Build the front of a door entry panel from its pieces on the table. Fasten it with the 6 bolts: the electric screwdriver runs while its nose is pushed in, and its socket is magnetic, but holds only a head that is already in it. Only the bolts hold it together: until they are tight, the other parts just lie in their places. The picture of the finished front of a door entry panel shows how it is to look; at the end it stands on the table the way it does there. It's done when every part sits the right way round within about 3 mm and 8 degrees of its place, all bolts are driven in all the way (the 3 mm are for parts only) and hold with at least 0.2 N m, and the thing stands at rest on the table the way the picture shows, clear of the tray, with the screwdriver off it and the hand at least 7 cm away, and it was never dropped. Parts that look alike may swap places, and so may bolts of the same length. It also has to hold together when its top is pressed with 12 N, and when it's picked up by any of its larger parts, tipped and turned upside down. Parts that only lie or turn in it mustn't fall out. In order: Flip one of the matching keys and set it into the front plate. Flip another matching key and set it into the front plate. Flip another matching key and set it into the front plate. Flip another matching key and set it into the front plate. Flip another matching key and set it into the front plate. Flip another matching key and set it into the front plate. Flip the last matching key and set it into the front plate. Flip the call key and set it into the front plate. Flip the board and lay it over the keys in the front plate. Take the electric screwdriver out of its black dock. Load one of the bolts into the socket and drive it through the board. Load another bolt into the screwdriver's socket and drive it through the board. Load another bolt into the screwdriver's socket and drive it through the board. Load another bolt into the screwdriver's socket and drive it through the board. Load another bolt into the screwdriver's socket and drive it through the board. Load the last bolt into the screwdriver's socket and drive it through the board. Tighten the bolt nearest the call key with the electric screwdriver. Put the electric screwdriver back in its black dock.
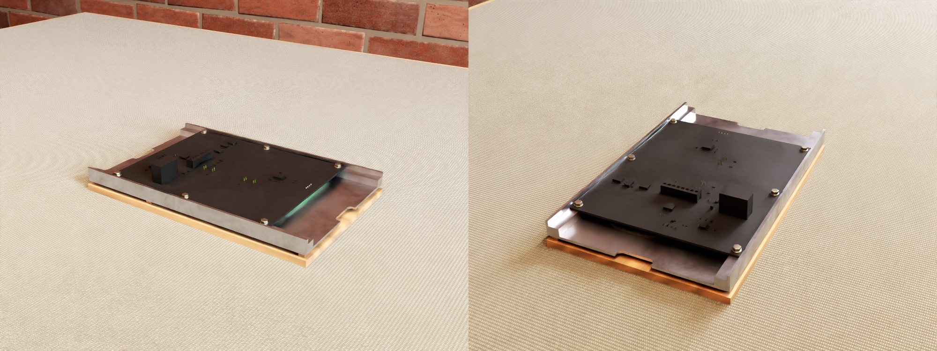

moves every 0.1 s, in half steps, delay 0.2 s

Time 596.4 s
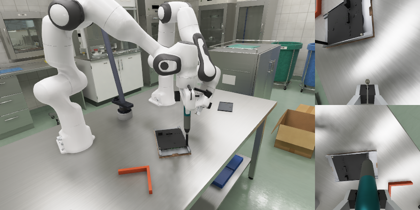C524 R529592439501600501502501400031e423488449 L551625492458579456490544589002e528487559

R498512501 L435500429509458546500
R498512501 L437510431511460546500
R496512499 L445526439513462546500
R496512501 L455538450512466542500
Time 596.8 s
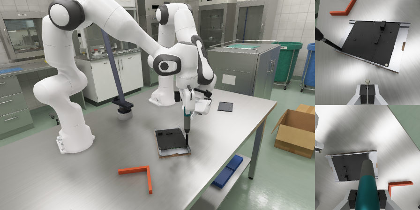C524 R529593440501600501502501400031e423488449 L537625477449568447449526582002e526490552

L465542465509476531500
L479538478504486519500
L489528487502494511500
L496520493
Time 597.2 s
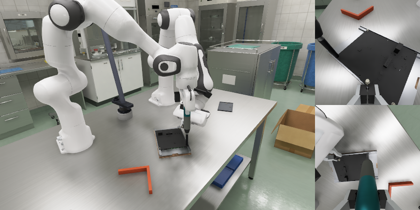C524 R529593440501600500502500400031e423488449 L528632467444558441429503570002e528497542

L499514496
L500512500
L500508500
L502506500
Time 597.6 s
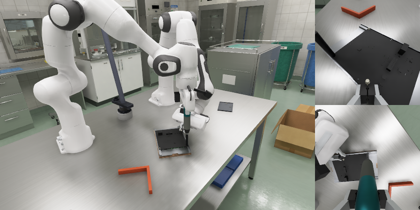C524 R529593440501600501502501400031e423488449 L527636466443557441428500569002e529501538

hold
L500504500
hold
hold
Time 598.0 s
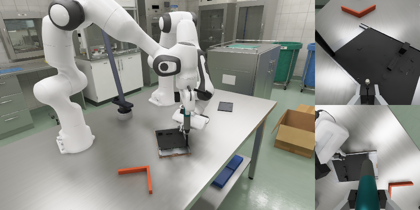C524 R529593440501600500502500400031e423488449 L527637466443557440428500569002e530501537

hold
hold
hold
hold
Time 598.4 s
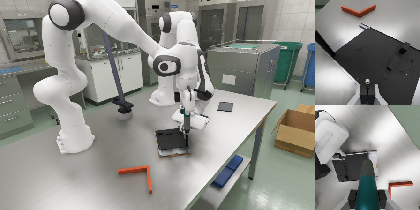C524 R529593440501600500502500400031e423488449 L527637466443557440428500569002e530501537

hold
hold
hold
hold
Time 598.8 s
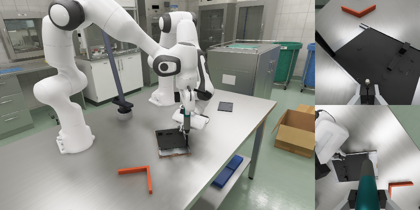C524 R529594440501600500502500400031e423488449 L527637466443557440428500569002e530501537

hold
hold
hold
hold
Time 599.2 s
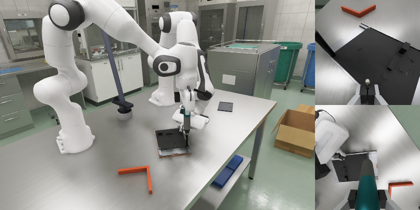C524 R529594440501600500502500400031e423488449 L527637466443557440428500569002e530501537

hold
hold
hold
hold
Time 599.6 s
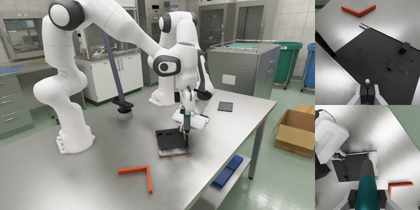C524 R529594440501600500503500400031e423488449 L527637466443557440428500569002e530501537

hold
hold
hold
hold
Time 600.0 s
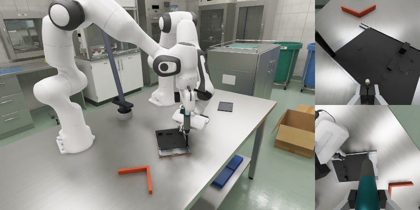C524 R529594440501600500502500400031e423488449 L527637466443557440428500569002e530501537

hold
hold
hold
hold
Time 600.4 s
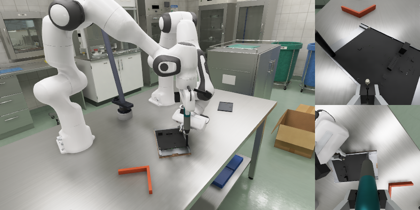C524 R529594440501600500502500400031e423488449 L527637466443557440428500569002e530501537

hold
R498504500
R500494500
R500482498
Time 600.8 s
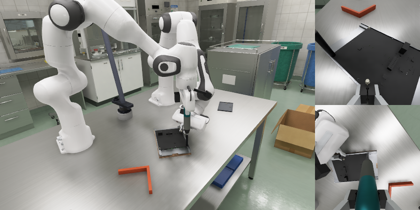C524 R529594440501600500502500400031e423488449 L527637466443557440428500569002e530501537

R500468498
R500452498
R502446499
R502450499
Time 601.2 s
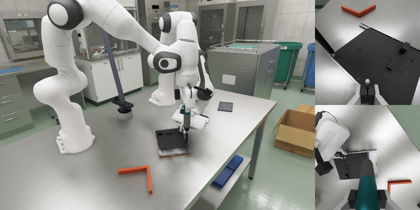C524 R529589439500600501502501400031e422488450 L527637466443557440428500569002e530501537

R502462499
R500478500
R500488500
hold
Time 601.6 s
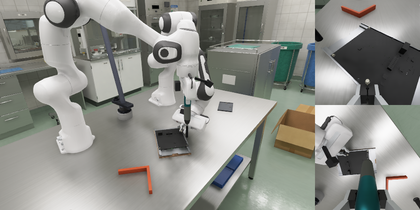C524 R529580439499600501502501400031e418486451 L527637466443557440428500569002e530501537

hold
hold
hold
hold
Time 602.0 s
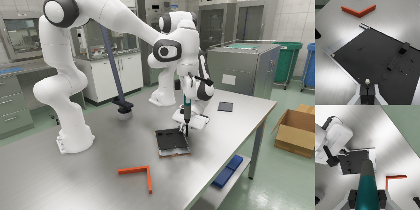C524 R529579439500600501502501400031e418486451 L527637466443557440428500569002e530501537

hold
hold
hold
hold
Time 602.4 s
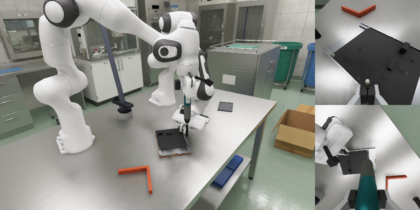C524 R529579439500600501502501400031e418486451 L527637466443557440428500569002e530501537

hold
hold
hold
hold
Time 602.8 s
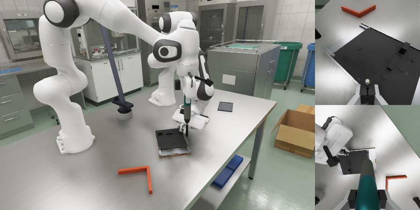C524 R529579439500600501502501400031e418486451 L527637466443557440428500569002e530501537

hold
hold
hold
hold
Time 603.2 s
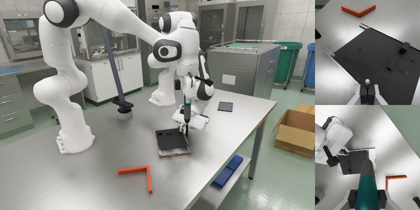C524 R529579439500600501502501400031e418486451 L527637466443557440428500569002e530501537

hold
hold
hold
hold
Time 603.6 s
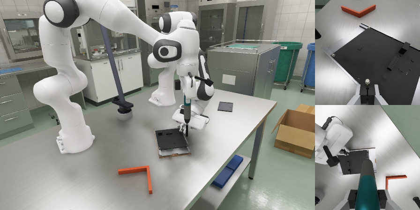C524 R529579439500600501502501400031e418486451 L527637466443557440428500569002e530501537

hold
hold
hold
hold
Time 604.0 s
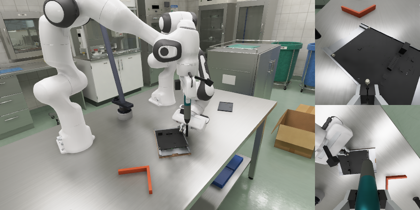C524 R529579439500600501502501400031e418486451 L527637466443557440428500569002e530501537

hold
hold
hold
hold
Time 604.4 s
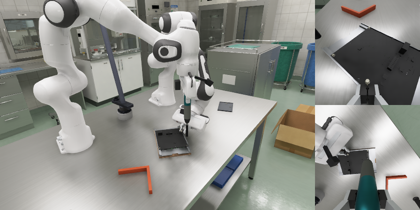C524 R529579439500600501502501400031e418486451 L527637465443557440428500569002e530501537

hold
hold
hold
hold
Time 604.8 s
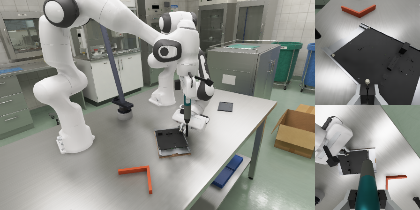C524 R529579439500600501502501400031e418486451 L527637465443557440428500569002e530501537

hold
hold
hold
hold
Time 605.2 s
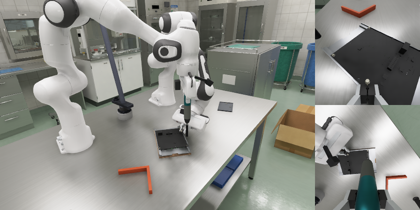C524 R529579439500600501502501400031e418486451 L527637465443557440428500569002e530501537

hold
hold
hold
hold
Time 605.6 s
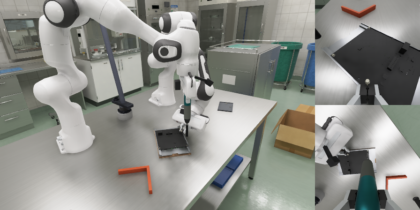C524 R529579439500600501502501400031e418486451 L527637465443557440428500569002e530501537

hold
hold
hold
hold
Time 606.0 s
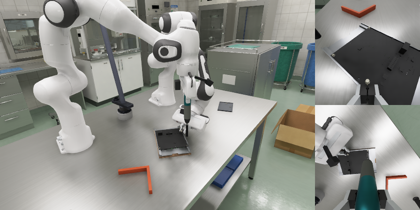C524 R529579439500600501502501400031e418486451 L527637465443557440428500569002e530501537

hold
hold
hold
hold
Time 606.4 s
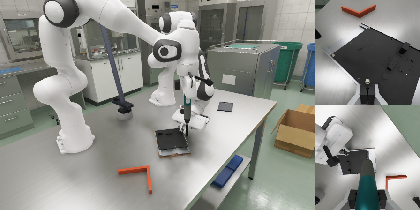C524 R529579439500600501502501400031e418486451 L527637465443557440428500569002e530501537

hold
hold
hold
hold
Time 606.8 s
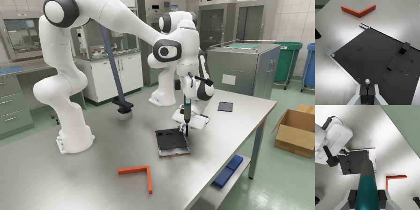C524 R529579439500600501502501400031e418486451 L527637465443557440428500569002e530501537

hold
hold
hold
R500488500500498500500 L505494505
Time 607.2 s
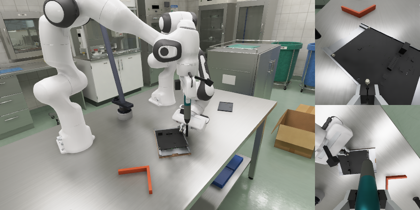C524 R529579439500600501502501400031e418486451 L527637465443557440428500569002e530501537

R500466500500494500500 L515474514
R505440503500490498500 L534450512495496503500
R516418510500486498500 L556434497485490511500
R532412522500484500500 L574432483477488517500
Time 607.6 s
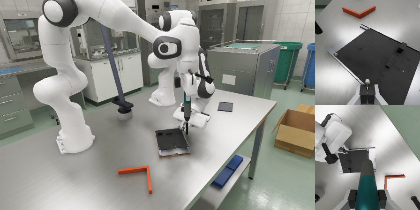C524 R529575439500600501506501400031e417485452 L530633467444557440427500569002e530500539

R551422537500482502500 L583438473472486522500
R568444550500482502500 L582448468472484522500
R579470556500482500500 L573458472477486519500
R577488554500484498500 L557466479482490516500
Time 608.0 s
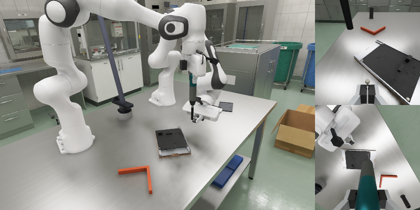C524 R537558445499600501518501402031e418486452 L545620463444539427421501561002e534496546

R567498547500486498500 L538478487485494511500
R551500537500490498500 L520488493490496506500
R533500525500494500500
R518500513500496500500
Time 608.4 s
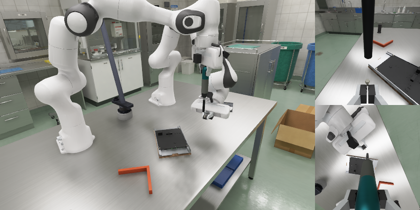C524 R551556454499600501528501404031e432493451 L555613459446525420417500556002e541498546

R507498504
hold
hold
hold
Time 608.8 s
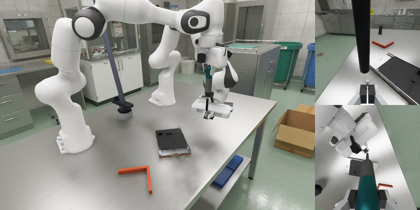C524 R556556458499600501531501405031e437496451 L556613459446523419417500555002e541499546

hold
R500498500
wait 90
R498508501
R494524501
R494530499
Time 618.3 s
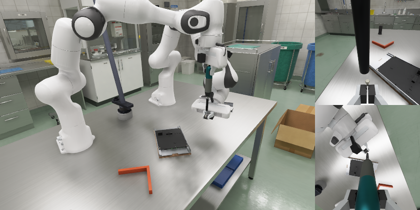C524 R556556458499600501531501405031e437496451 L556613459446523419417500555002e541499546

R496522499
R498512500 L502498500
R498510500
R500506498
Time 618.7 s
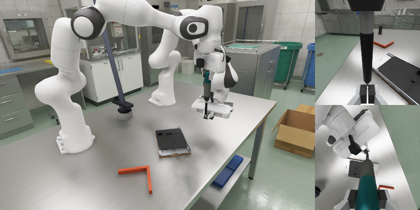C524 R555561458499600501531501405031e436496451 L556613459446523419417500555002e541499546

hold
R502504500
R501504502
R499504504500502500500
